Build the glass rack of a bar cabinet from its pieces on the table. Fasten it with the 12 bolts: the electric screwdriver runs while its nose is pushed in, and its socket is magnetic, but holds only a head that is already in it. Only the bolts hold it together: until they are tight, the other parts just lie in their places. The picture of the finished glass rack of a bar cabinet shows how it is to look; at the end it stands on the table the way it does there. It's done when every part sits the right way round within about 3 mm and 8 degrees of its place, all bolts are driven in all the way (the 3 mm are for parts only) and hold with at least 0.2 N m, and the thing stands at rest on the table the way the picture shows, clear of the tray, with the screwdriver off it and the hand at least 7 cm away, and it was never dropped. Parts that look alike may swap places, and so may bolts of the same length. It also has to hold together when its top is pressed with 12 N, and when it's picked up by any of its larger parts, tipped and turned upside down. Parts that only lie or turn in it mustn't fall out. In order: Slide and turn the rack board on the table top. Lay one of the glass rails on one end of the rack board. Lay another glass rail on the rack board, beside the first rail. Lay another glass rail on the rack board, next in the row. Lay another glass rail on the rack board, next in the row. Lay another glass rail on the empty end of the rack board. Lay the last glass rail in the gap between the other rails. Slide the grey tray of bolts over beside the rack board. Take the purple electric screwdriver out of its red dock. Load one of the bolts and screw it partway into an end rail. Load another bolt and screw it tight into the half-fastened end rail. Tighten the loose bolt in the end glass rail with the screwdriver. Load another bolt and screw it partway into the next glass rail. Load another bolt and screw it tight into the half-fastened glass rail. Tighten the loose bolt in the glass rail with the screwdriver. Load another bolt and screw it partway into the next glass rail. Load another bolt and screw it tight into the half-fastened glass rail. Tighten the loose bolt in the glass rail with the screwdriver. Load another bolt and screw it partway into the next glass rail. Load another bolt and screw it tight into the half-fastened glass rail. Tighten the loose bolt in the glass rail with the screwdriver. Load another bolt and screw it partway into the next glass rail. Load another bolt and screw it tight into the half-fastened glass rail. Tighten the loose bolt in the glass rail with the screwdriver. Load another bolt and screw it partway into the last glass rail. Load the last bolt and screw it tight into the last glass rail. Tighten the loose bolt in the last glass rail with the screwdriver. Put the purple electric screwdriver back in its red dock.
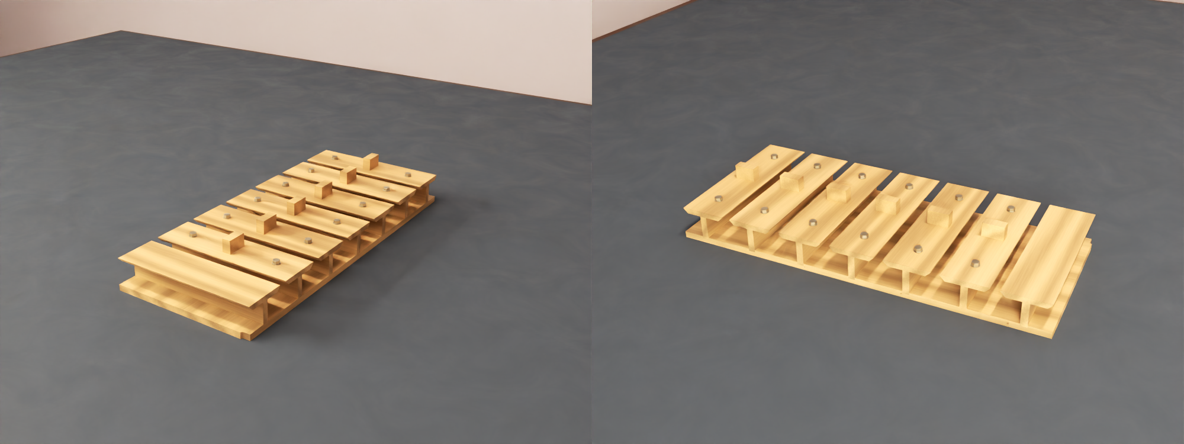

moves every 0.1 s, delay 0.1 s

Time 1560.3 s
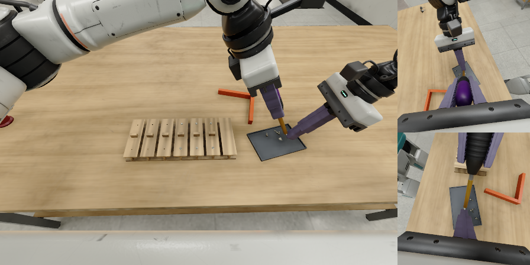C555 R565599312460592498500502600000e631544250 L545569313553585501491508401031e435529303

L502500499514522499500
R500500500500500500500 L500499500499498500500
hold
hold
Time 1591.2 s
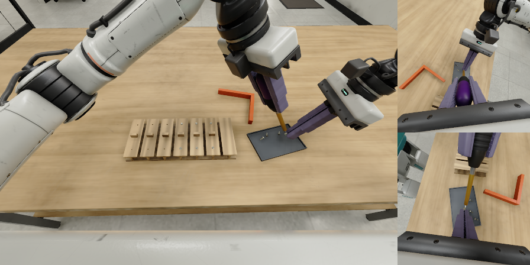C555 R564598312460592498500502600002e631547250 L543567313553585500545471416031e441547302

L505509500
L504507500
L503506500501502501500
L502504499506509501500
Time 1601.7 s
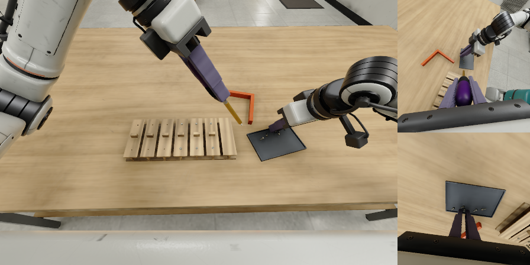C555 R559604326491592537403501474010e627551258 L510558313553585500546471416031e418551298

hold
R500499500 L497499500
R500497500 L490498500
R500494500501502501500 L483497501
R499492500501506502500 L478497501e478494494
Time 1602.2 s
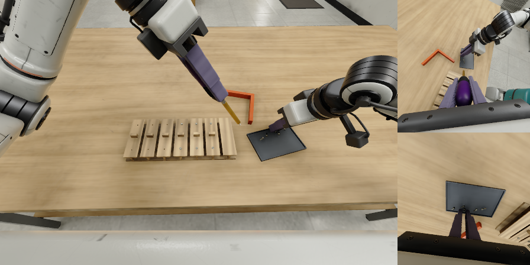C555 R559603326491592537403501474010e627551258 L508558313553585500546471416031e417551298

R499492500501513502500 L479497500e475489493
R498493500501521504500 L488498500
R499495499502527505500
R499497499502532506500
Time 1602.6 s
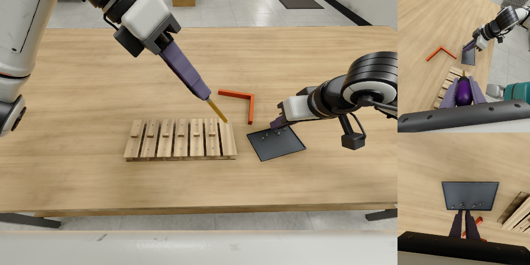C555 R559600326496591541400497498010e625552261 L500557314553585500545471416031e409549295

R499498499503535506500
R499498498503535506500
R499498497503535507500
R499498497503536507500e484503521
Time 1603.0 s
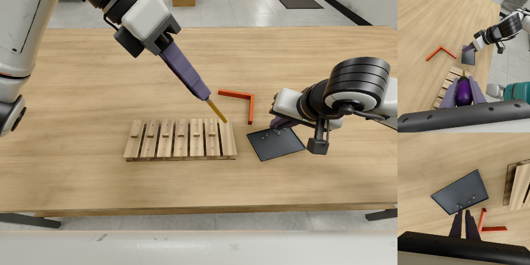C555 R559599325508590543410488542010e620556266 L500557314553585500546471416031e409549295

R498498497503536507500e485492523
R498498497502536507500e486485523
R498498497502536507500e486483522
R498498496503535507500e486482520
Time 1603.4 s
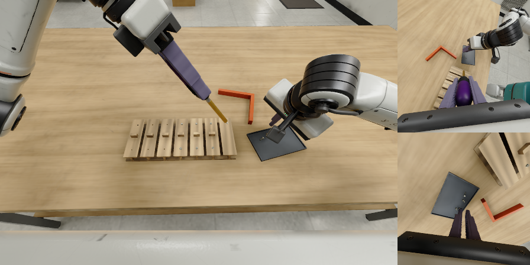C555 R559598323523590537452477585010e612551278 L501557314553585500546471416031e409549296

R498499495503535507500e487480517
R498499495503536507500e488478515
R497498495503536507500e488477513
R497498495502535507500e490477511
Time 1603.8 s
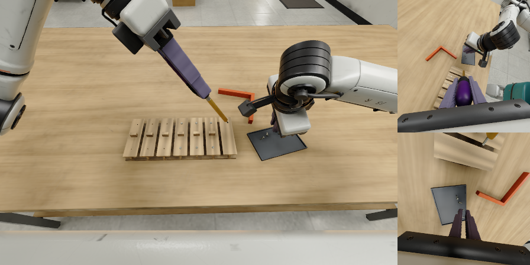C555 R557597320532591527504470595010e607542285 L501556314553585500546471416031e409548296

R497499495502535507500e492476508 Le498498500
R496499495503536507500e493476506
R495498495503536507500e494474504 Le499497499
R495501494503535507500e496475502
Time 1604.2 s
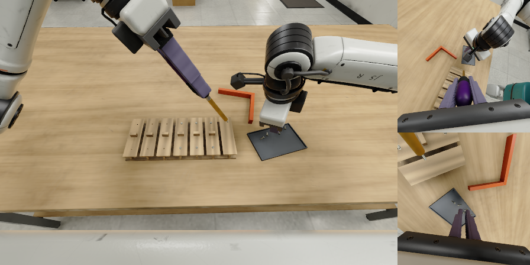C555 R556597317534593514550470581010e604535287 L500557314553585500546471416031e408548295

R495500495503535507500e497476500
R495498496503536507500e499482498
R495499495503536507500
R494498496503535507500
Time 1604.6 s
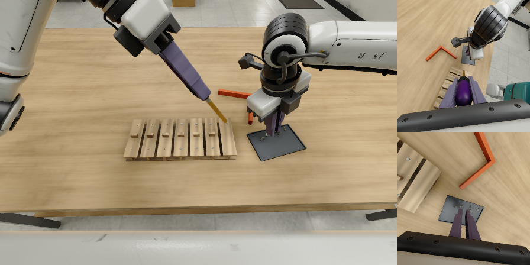C555 R553597315528596501587474542010e603524288 L500556314553585500546471416031e409548296

R493498497503535507500
R494499497503535507500
R494499496503535507500
R493499497503536507500
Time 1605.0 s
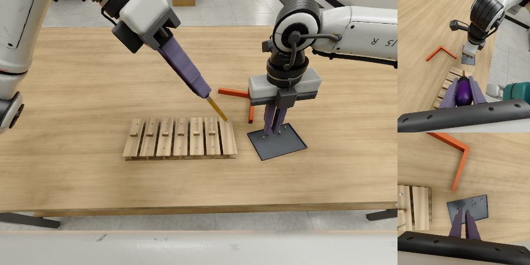C555 R549595314516598493598483490010e605525286 L501555314553585500546471416031e409548296

R493499498502536506500e510500492
R493498498502535507500
R494498498503534506500
R495499498502530506500
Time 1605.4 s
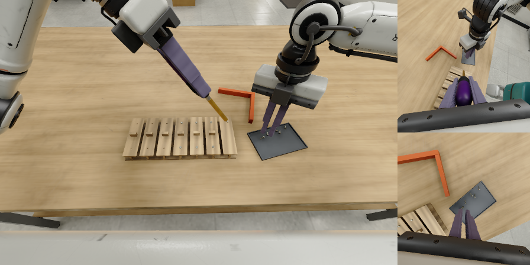C555 R545594313502600492580494440010e610525282 L500555314553585500546471416031e409548296

R495499499502525505500
R497499499501518503500
R498500499501510502500
R499500500501504501500
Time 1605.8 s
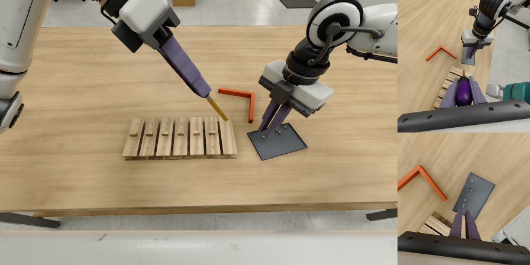C555 R543594313493600496552500414010e614526279 L500555314553585500546471416031e409548296

R500500500500501500500
hold
hold
hold
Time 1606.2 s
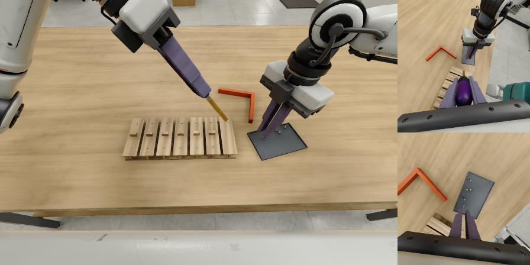C555 R543594313492600497548501412010e614526278 L500555314553585500546471416031e409547296

hold
hold
hold
hold
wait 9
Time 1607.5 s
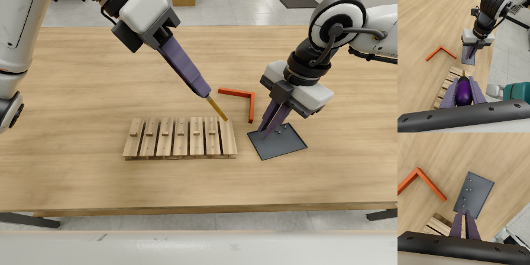C555 R543594313492600497548501413010e614526278 L500555314553585500546471416031e409548296

hold
hold
hold
hold
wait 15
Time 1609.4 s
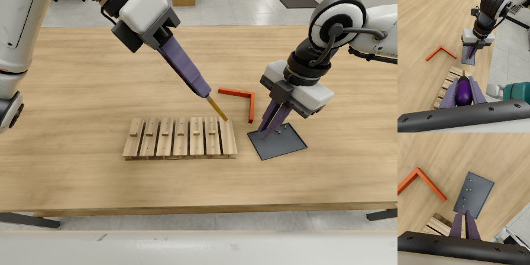C555 R543594313492600497548501413010e614526278 L500555314553585500546471416031e409548296

hold
hold
hold
hold
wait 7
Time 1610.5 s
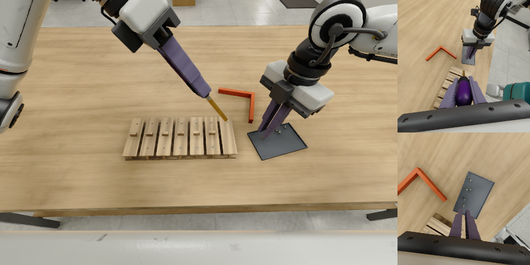C555 R543594313492600497548501413010e614526278 L500555314553585500546471416031e409548296

hold
hold
hold
hold
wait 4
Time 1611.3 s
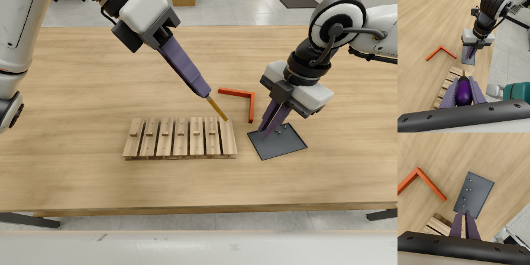C555 R543594313492600497548501413010e614526278 L500555314553585500546471416031e409548296

hold
hold
hold
hold
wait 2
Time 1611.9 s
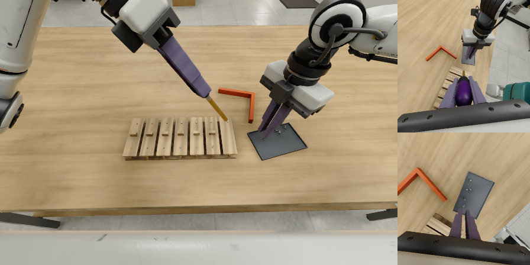C555 R543594313492600497548501413010e614526278 L500555314553585500546471416031e409548296

hold
hold
hold
hold
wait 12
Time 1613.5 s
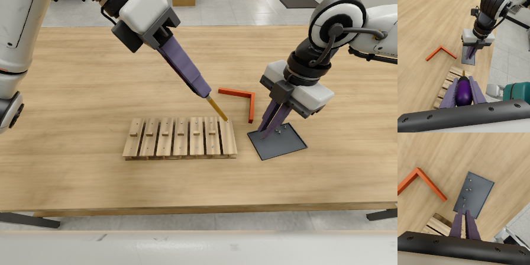C555 R543594313492600497548501413010e614526278 L500555314553585500546471416031e409548296

hold
R500502500
R500506500
R500512500500499500500
R500517500500498500500
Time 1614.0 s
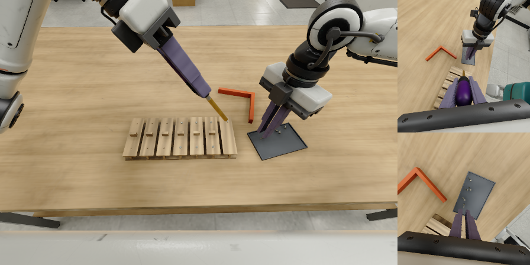C555 R543596313492600497549501413010e614527278 L500555314553585500546471416031e409548296

R500518501
R500515501
R499511500
R499507500
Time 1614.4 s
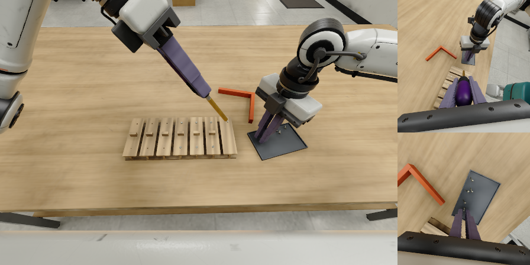C555 R543603314492600497550501413010e614530279 L500555314553585500546471416031e409547296

hold
R501501500
R501501500500500500496
hold
hold
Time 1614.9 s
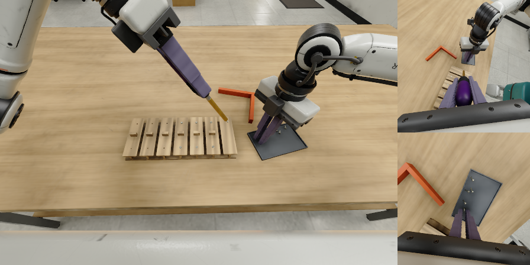C555 R543604314492600497550501413009e614530279 L501555314553585500546471416031e409548296

hold
R500501499500500500497
hold
hold
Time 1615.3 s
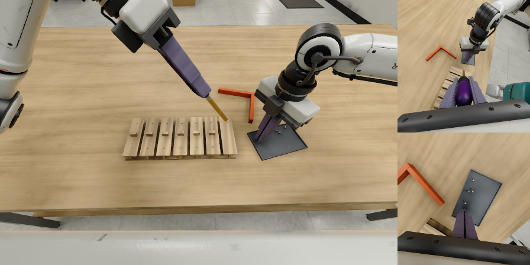C555 R543604314492600497550501413002e614530279 L500555314553585500546471416031e409548296

hold
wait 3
Re500528500
Le500500500
Re500510499
